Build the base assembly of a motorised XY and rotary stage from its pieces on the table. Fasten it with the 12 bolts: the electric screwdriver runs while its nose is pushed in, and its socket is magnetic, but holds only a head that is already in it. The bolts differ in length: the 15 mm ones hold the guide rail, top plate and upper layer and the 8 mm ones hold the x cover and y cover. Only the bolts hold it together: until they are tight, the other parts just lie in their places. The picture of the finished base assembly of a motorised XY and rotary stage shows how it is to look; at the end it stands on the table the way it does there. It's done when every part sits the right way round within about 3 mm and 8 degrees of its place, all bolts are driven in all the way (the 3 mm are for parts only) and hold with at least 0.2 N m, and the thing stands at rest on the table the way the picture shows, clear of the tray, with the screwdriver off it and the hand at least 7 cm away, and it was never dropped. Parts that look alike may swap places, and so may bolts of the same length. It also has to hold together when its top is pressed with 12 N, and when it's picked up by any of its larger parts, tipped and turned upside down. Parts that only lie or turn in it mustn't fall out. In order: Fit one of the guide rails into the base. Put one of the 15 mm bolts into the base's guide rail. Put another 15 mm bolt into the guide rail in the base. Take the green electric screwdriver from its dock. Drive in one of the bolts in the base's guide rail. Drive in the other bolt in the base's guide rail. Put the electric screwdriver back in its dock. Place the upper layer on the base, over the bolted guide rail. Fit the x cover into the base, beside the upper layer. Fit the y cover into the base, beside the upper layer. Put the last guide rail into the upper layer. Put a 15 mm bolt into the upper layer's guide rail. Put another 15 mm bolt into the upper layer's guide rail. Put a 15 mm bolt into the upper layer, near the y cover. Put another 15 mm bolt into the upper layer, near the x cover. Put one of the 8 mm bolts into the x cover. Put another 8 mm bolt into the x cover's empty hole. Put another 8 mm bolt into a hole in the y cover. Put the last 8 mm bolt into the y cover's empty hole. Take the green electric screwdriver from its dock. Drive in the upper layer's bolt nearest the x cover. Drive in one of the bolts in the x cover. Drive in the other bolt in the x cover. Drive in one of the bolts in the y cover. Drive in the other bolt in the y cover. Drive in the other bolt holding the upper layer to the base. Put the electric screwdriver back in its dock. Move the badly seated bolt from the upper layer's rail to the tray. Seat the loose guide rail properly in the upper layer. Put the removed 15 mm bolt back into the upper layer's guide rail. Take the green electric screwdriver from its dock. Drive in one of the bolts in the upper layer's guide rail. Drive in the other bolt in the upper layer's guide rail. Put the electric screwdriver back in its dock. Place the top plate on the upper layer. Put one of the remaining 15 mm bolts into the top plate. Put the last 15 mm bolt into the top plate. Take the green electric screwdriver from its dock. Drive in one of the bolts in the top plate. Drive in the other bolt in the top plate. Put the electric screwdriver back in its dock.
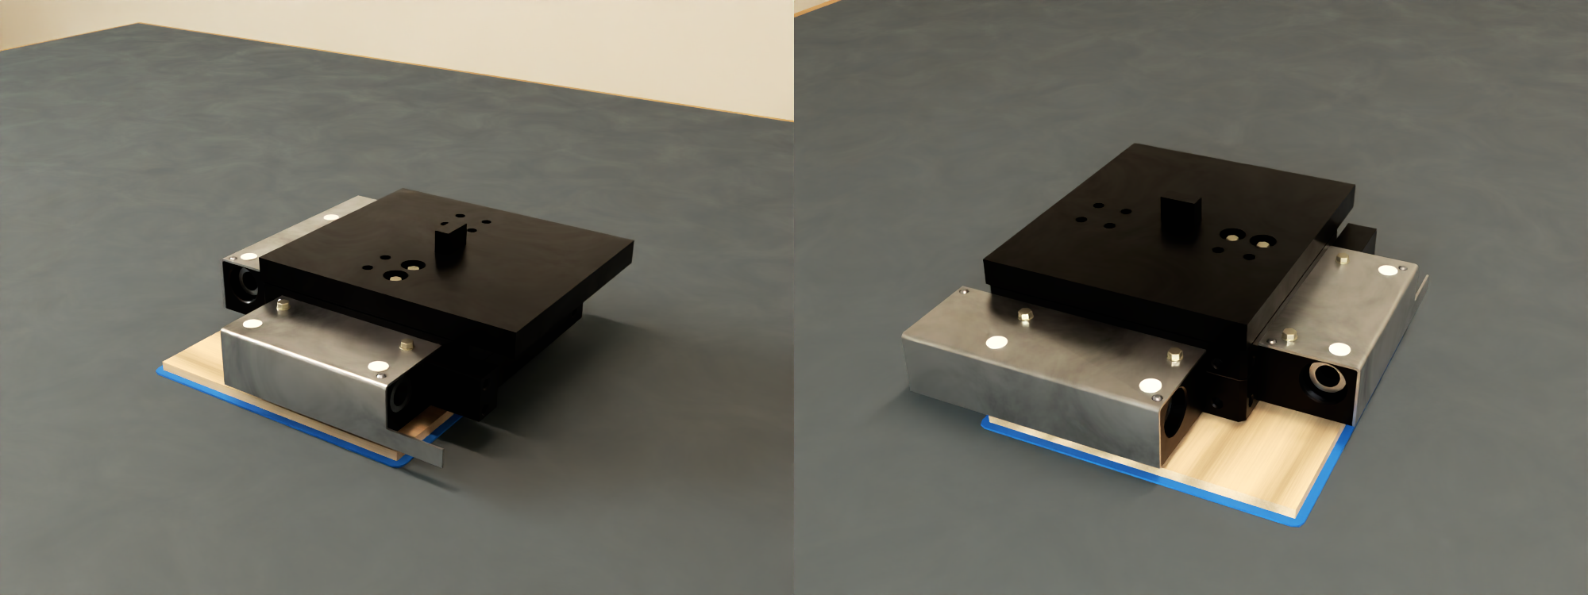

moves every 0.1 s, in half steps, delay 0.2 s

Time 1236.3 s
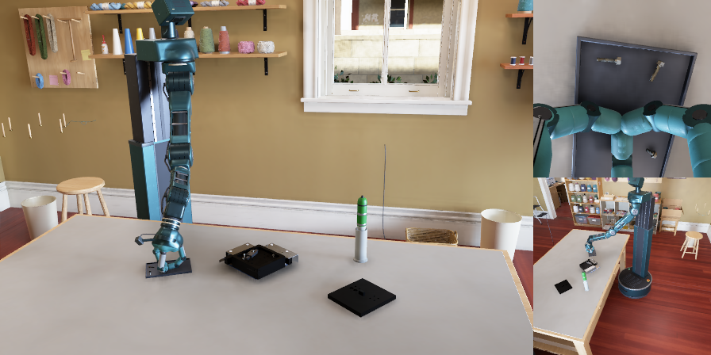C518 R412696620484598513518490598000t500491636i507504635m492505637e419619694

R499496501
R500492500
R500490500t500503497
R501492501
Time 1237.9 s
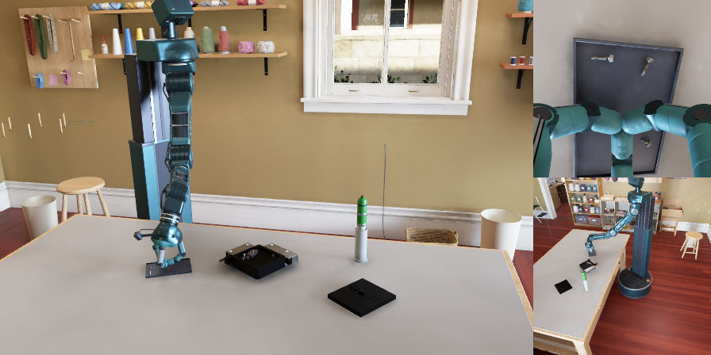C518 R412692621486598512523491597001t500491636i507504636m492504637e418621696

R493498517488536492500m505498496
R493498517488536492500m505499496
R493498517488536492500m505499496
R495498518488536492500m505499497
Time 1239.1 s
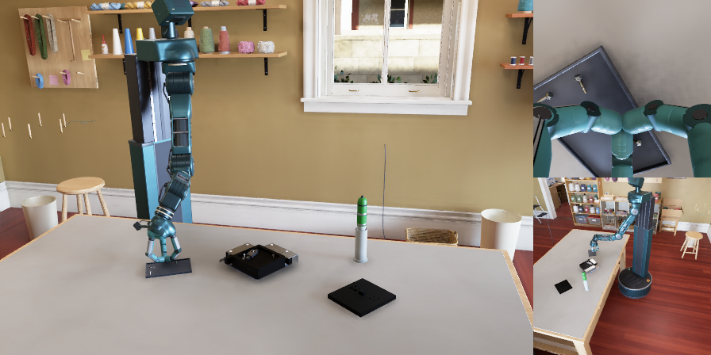C518 R410694630502600493574503567001t500491636i507504636m492504637e416634711

R498502510m505499497
Rm505499497
R500502506t500503498m505499497
R500502503503500500500m505499497
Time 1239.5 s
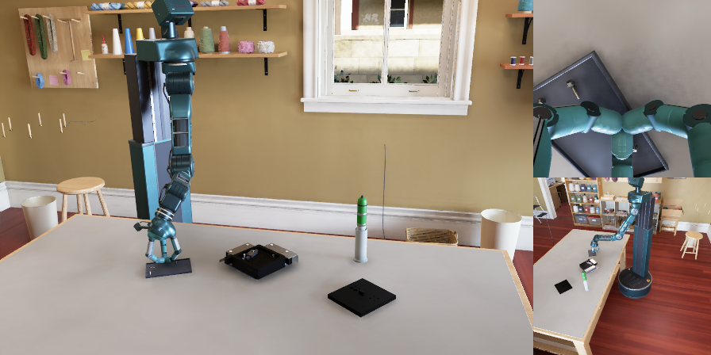C518 R409695631502600493574503567001t500491636i507504636m492504637e416634713

R500500503504500502500m505499497
R500500503507498502500m505499497
R500500503507498502500m505499497
R498500504506500500500m505499497
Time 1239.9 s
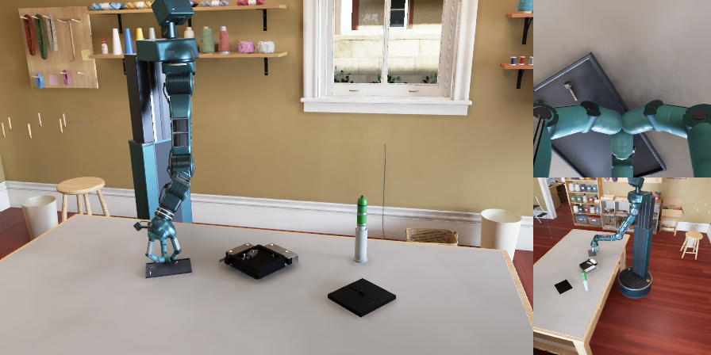C518 R409695632501600495574502567001t500491636i507504636m492504637e416634713

R498500504504500502500i496497497m504500498
R500500503504500502500m504500498
R500500503i496498497m504500498
Rm504500498
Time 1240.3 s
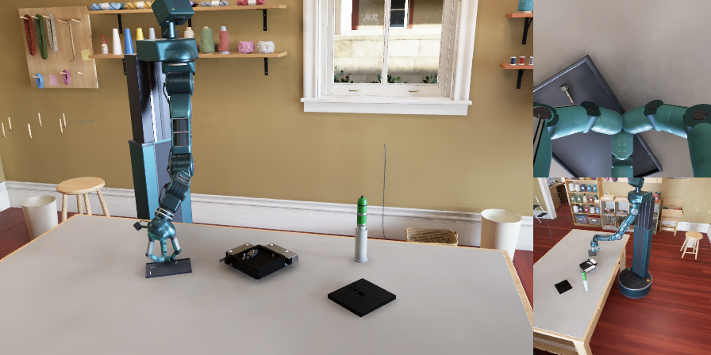C518 R409695632500600499574500568000t500491636i507504637m493504636e416633711

Rm504500498
Ri496497496m504500498
Ri496497496m504500498
Ri496497496m504500498
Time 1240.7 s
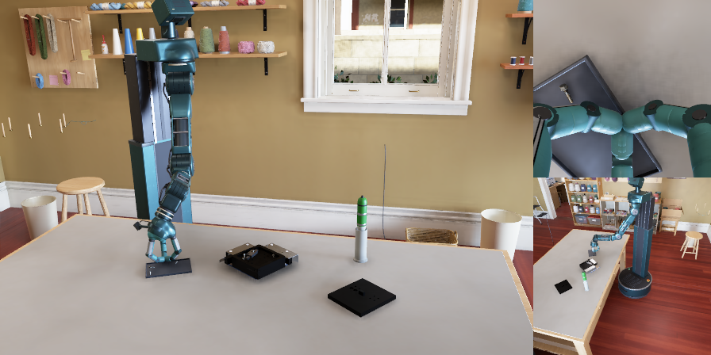C518 R409695633500600500574500567001t500491636i507504637m492504636e416633711

Ri496497496m504500498
Rt500503499m504500498
Rt500502499i497498496m503500499
Ri498498497m502500499
Rm502500499
Rt500501500m502500500
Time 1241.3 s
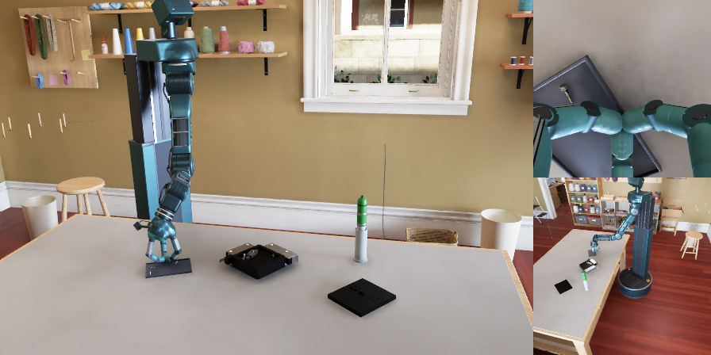C518 R409695633500600500574500567001t500491636i507504637m492504636e416633711

Ri499499498m501500500
Rt500501500i500500499
Rt500499500i501500500m499500500
Rt500498500i502501501m499501500
Rt500497500i502501501m498501500
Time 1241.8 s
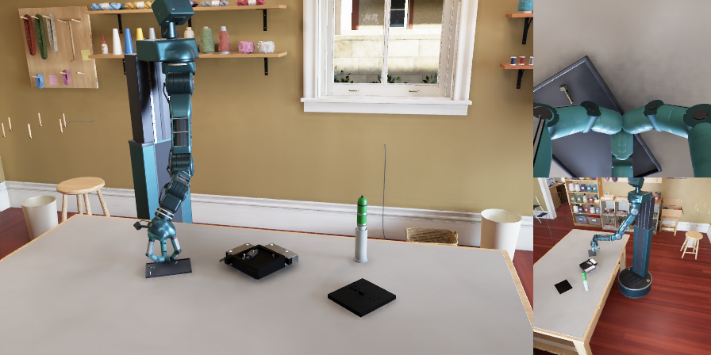C518 R409695633500600500574500567001t500491636i508504636m492504636e416633711

Rt500497500i503502500m497502500
Ri502501500
Ri502501500
hold
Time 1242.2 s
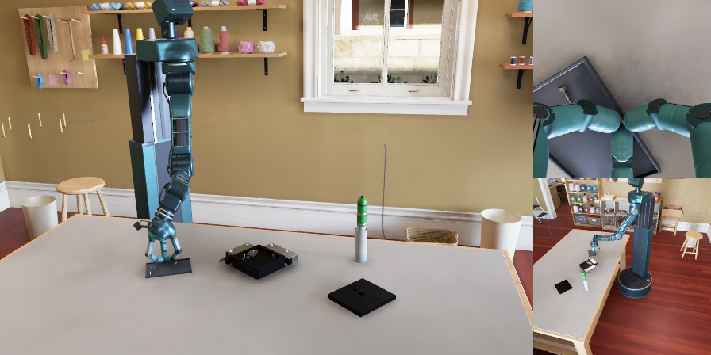C518 R409695633500600500574500567006t500488636i510506637m490506636e416633711

R500502497
R502504496
hold
R500502500
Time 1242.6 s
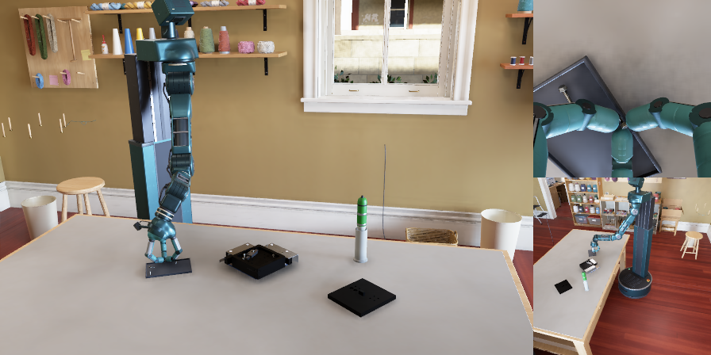C518 R409695633500600500574500567009t500488636i511507637m489506636e416633711

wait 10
Rt500498500i501501499m499501500
hold
Rt500498501
hold
hold
hold
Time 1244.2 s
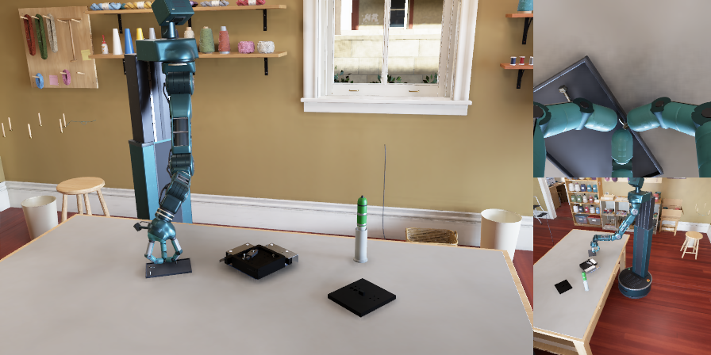C518 R409695632500600500574500567012t500485637i512507636m488507636e416633710

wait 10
R500498500t500498499i502501500m498501500
R500492500
R501486499t500497500i503502500m497502500
R502482490t500493500i507504500m493504500
R504482483
hold
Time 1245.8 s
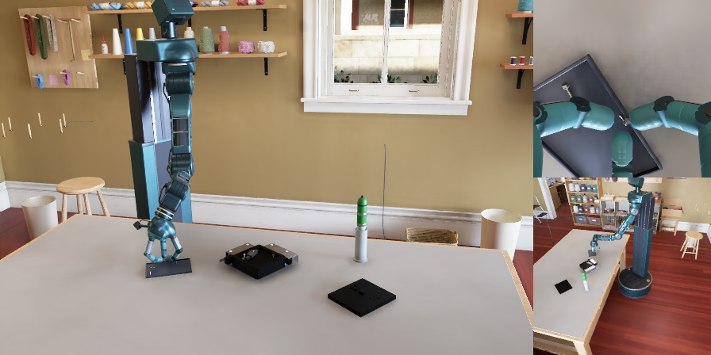C518 R409694632500600500574500567018t500483636i515509636m485508636e416633710

R502496496
hold
hold
hold
hold
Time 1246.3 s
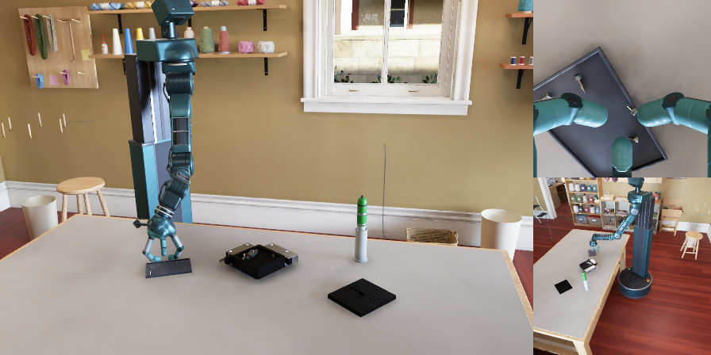C518 R409692630500600500574500567030t500477636i520512636m480512636e417632708

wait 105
R500496500499502501500i499499500m501500500
R500488503498508504500
R502484506494514508500t500501500
R505484509489522515500t500504499i496498498m504497498
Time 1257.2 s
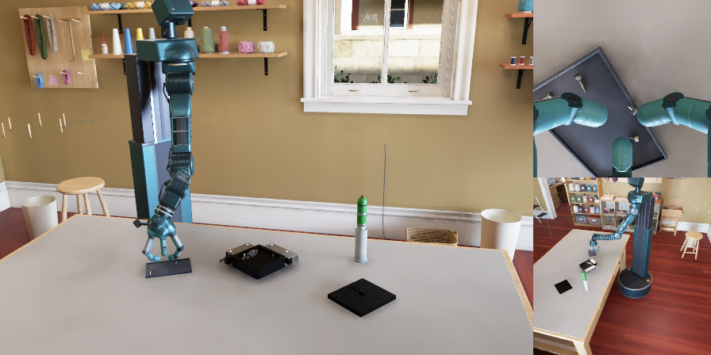C518 R409691630500600499575501567029t500477636i520512636m480512636e417632708

R506490510489526518500t500508496i491495494m509495494
R506494510489528518500t500512493i485491489m516491489
R505506509489522515500t500514492i483490488m517490487
R502522506494516511500t500510496i489494494m512493493
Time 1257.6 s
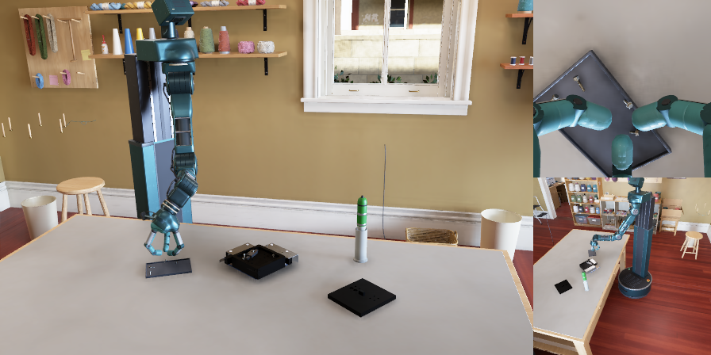C518 R410688632489599493583513554016t500483634i514508632m486508633e420633710

R501526504497508505500t500492507i508505509m491505508
R500514500
hold
hold
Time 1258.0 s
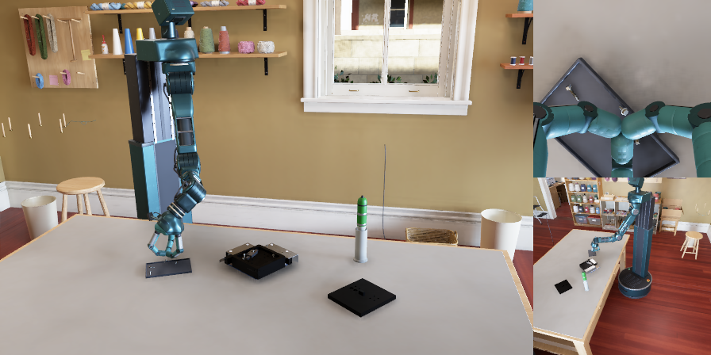C518 R410692633482598490587521545006t500487633i509505632m490506632e422633711

hold
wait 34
R500494500503500497500
R497484500506498492500
R496478498509496484500
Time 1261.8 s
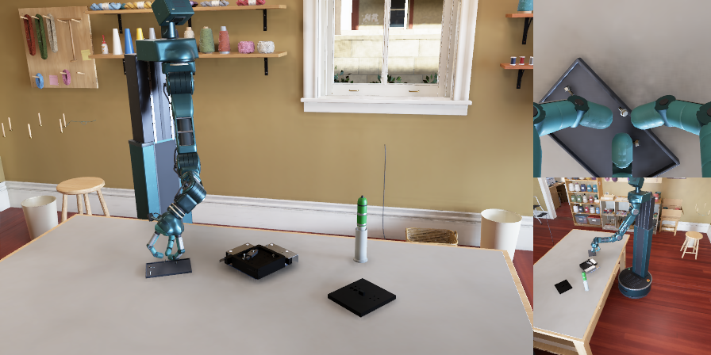C518 R410692633482598490587521545019t500482636i515509637m484509636e422633711

R494480500513496475500
R494494500513496478500
R497514500508496485500
R500522500506498492500
